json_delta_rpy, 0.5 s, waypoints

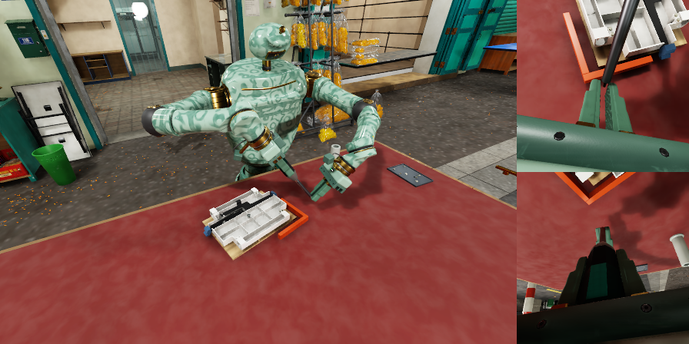R 562 -146 208, 15 55 -82, -98 18 -5, 33. L 588 -52 85, -16 -63 -76, -97 25 0, 8. Base. Camera 1079 -452 598, -77 32 -55, 41 91 -5

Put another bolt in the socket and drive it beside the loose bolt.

{"right": {"position": {"x": 7.1, "y": -54.1, "z": 17.4}, "rotation": {"roll": -8.6, "pitch": 2.2, "yaw": -0.2}, "grip": 0.00}, "left": {"position": {"x": 2.5, "y": 73.6, "z": -15.8}, "rotation": {"roll": 5.2, "pitch": -20.2, "yaw": -28.0}, "grip": 0.08}}
